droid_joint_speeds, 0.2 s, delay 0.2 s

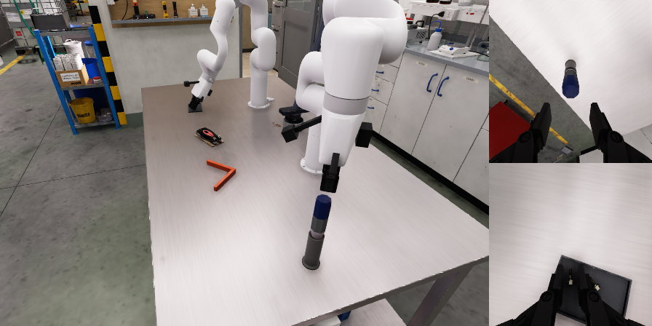R joints 1 3 -6 153 137 15 28, 431 -372 36, 58 12 -81, 21 -98 0, 19. L joints -23 -3 -35 109 -2 74 88, 303 728 296, 0 0 -100, -58 -82 0, 54. Camera 621 1123 645, -26 -79 -56, -95 31 0

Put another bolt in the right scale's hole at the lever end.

[0.00, 0.01, 0.00, -0.01, -0.01, 0.00, 0.01, 0.79, 0.00, 0.00, 0.00, 0.00, 0.00, 0.00, 0.00, 0.39]
